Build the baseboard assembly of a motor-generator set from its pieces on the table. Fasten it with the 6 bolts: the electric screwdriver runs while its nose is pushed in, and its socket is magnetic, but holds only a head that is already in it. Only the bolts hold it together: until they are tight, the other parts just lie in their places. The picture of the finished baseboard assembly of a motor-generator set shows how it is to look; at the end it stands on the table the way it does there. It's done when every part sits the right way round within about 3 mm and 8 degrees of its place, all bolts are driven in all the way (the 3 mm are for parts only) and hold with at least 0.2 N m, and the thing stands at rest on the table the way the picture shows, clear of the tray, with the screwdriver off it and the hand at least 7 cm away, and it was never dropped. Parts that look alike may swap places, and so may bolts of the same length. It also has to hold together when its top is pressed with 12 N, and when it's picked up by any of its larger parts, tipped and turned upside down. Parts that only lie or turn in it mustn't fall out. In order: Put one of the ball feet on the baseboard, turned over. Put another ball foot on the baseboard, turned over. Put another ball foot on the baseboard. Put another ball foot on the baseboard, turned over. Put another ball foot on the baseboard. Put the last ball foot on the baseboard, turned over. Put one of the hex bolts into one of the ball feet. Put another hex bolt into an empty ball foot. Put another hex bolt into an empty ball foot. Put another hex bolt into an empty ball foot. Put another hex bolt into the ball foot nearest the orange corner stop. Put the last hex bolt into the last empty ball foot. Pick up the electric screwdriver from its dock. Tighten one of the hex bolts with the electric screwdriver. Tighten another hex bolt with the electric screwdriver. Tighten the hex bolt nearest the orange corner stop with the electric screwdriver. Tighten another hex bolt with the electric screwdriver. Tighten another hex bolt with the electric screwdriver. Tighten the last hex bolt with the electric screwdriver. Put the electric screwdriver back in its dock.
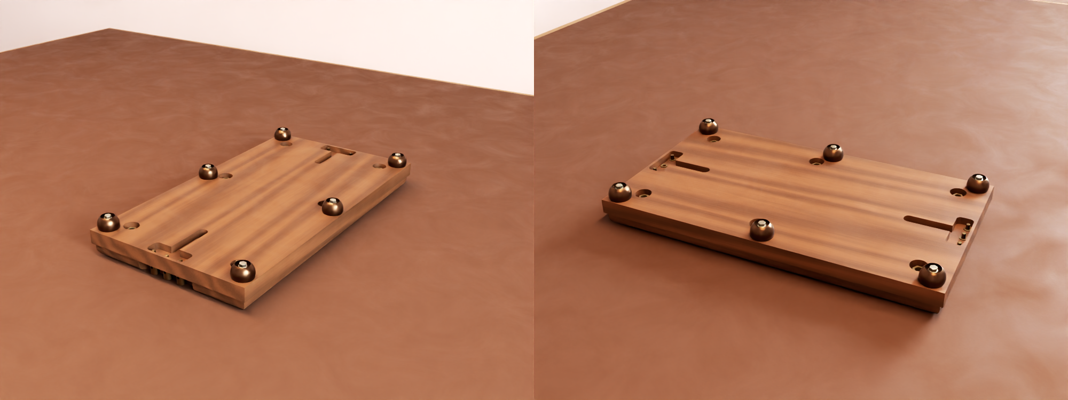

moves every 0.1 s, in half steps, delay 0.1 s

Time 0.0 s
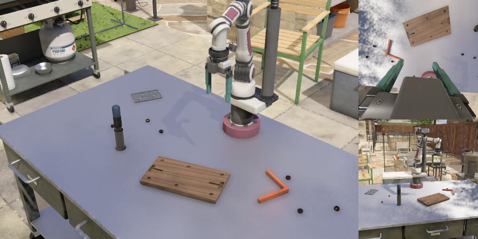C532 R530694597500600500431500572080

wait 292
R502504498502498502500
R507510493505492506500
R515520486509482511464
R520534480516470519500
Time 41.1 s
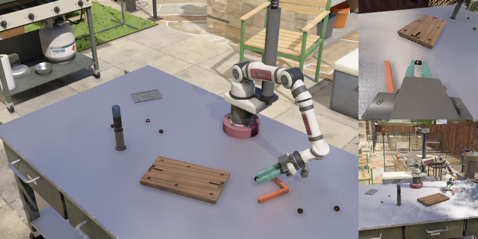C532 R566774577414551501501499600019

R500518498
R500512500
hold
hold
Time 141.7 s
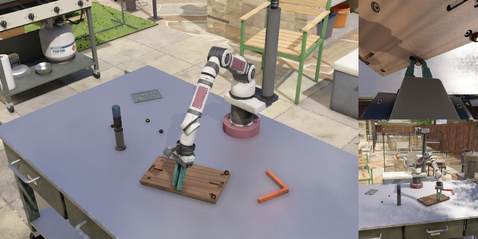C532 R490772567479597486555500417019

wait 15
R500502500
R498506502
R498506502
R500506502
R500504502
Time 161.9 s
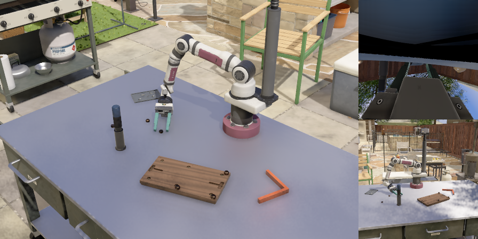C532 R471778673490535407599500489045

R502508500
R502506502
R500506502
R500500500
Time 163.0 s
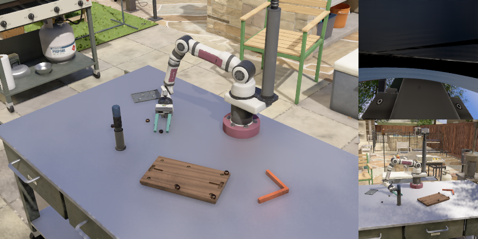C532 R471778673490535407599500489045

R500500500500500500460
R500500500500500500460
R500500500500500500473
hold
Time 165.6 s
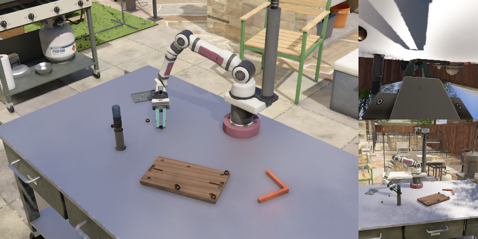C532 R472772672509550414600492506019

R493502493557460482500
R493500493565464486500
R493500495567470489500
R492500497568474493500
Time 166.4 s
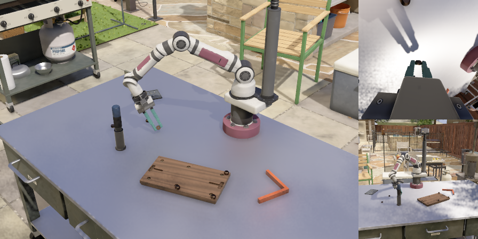C532 R468772670541591503589459522019

R490498497569478523500
R490496497563478528500
R489496495558474537500
R487496495554468543500
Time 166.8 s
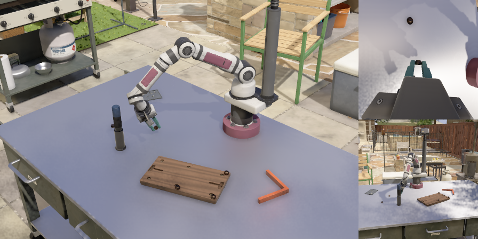C532 R466771669519583553593467518019

R485496495547466546500
R485498491539464544500
R487506487526466540500
R488518485513470531500
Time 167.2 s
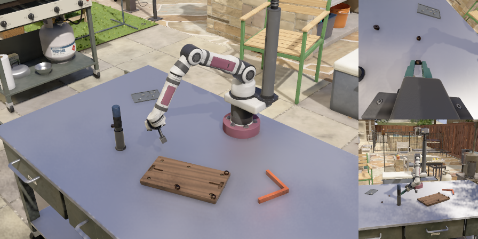C532 R463770667477560577593490536019

R493524491506478520500
R498526496503488512500
R498524498
R498518498
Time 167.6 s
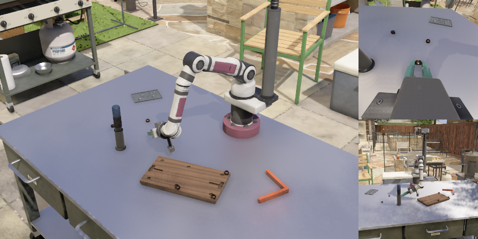C532 R461775665459552575588501548019

hold
hold
hold
hold
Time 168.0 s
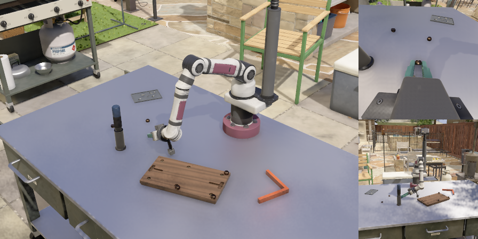C532 R461777665459552575588501548019

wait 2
R500502500
R500506500
R500508502
R500506502
R500506500
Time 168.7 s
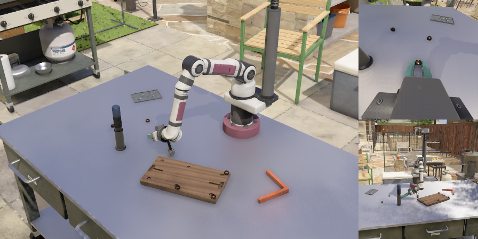C532 R461778665459552575588501548019

R500506500
R500500500
hold
hold
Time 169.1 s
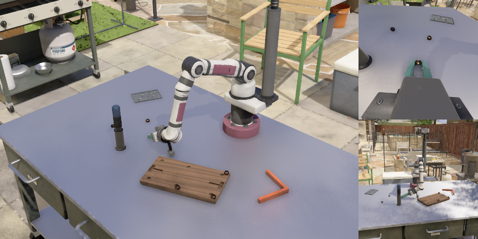C532 R461779666459552575588501548019

hold
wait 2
R500500500500500500518
hold
hold
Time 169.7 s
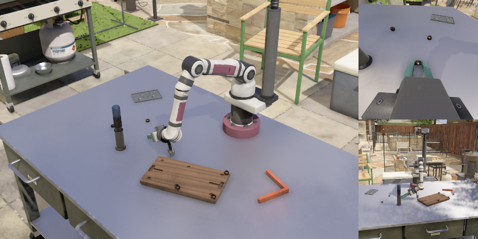C532 R461779665459552575588501548036

hold
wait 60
R500496500
R500488500500500500508
R500480502495504494500
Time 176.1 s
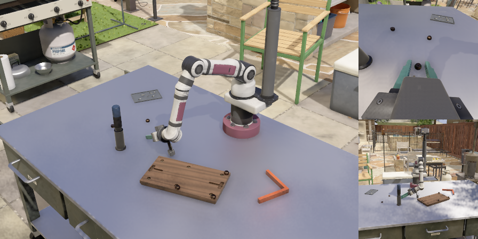C532 R461778665459552575588501548037

R503474506491510487500
R507472505484518475500
R511474505475522468500
R508480499460522462500
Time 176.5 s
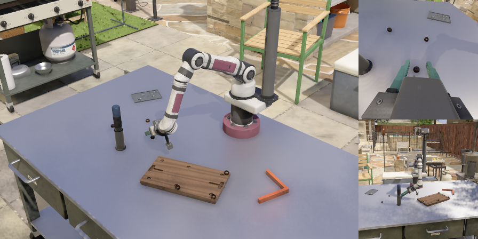C532 R462772666474564572592493540045

R505486493448520457500
R503490490440514462500
R503496490437508468500
R503502488433506476500
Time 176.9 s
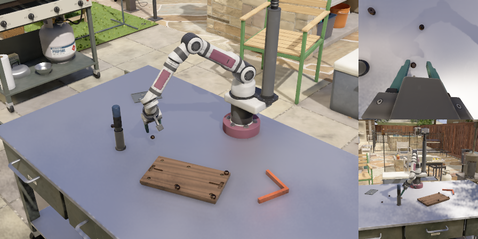C532 R464770665503591542592481534045

R501506488430504483500
R497510492437502492500
R495516494446502499500
R496520496458502504500
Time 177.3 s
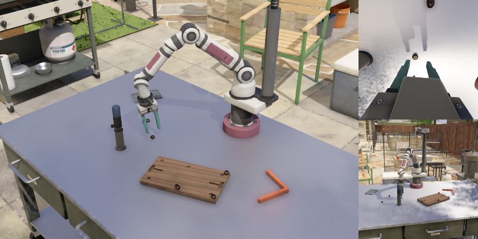C532 R464771663513599496591489540045

R496520498470502505500
R498518500482502504500
R502514500
R502506500498500500500
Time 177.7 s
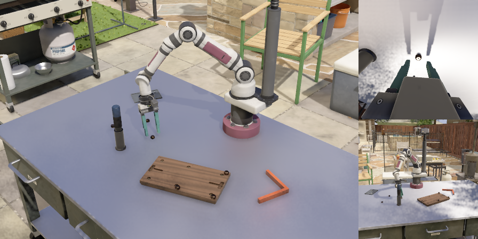C532 R463775662510597476592500540045

hold
R500500500
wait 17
R500502500
R498506502
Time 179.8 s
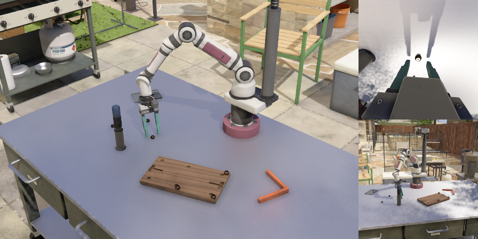C532 R463776662510597476592500540045

R498510502
R498510502
R498510500
R500510500
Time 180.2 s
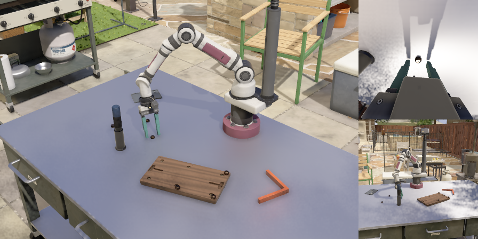C532 R463778663510597476592500540045

R500510500
R500508500
R500506502
R500506502
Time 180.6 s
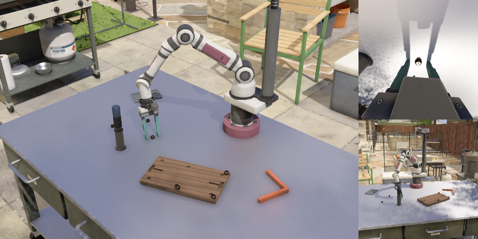C532 R463780663510597476592500540045

R500506502
R500500500
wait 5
R500500502500500500460
R500500502500500500460
R500500500500500500460
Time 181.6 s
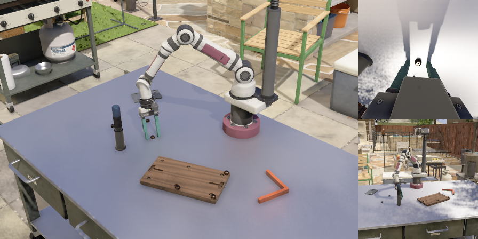C532 R463780663510597476592500540045

R500500500500500500461
hold
hold
hold
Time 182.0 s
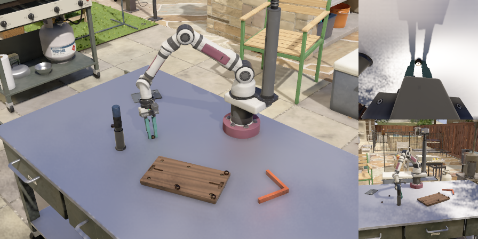C532 R463780663510596476592500540019

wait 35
R500494500
R498486498
R499480490
R504474478
R508472461500500498500
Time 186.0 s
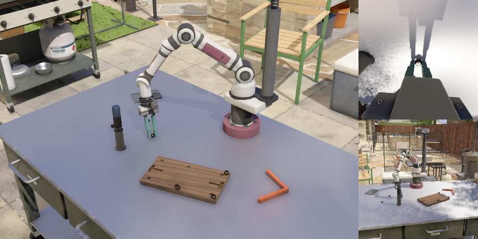C532 R463776661510597476592500540019

R511474445
R517480428500500498500
R522482415500500498500
R523486409
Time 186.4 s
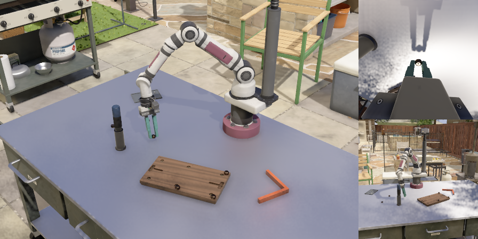C532 R466771648511597477592499540019

R523488405
R523488407498500500500
R523490411
R521498424
